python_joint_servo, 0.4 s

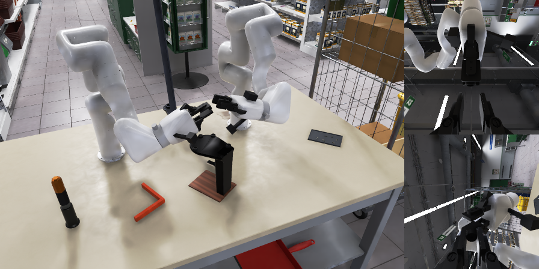R joints 14 6 -3 138 112 102 -54, 446 -13 357, 0 93 37, 0 37 -93, 17. L joints 68 7 -64 139 112 111 -139, 447 52 376, 0 -92 39, 100 0 0, 27. Camera 1282 -328 856, -78 29 -55, 36 93 -3
right.servo_j([0.242, 0.109, -0.056, 2.406, 1.948, 1.778, -0.939])
right.gripper.move(0.017)
left.servo_j([1.181, 0.130, -1.124, 2.433, 1.950, 1.939, -2.430])
left.gripper.move(0.027)

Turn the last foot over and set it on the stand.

right.gripper.move(0.013)
left.servo_j([1.187, 0.139, -1.109, 2.437, 1.967, 1.935, -2.441])
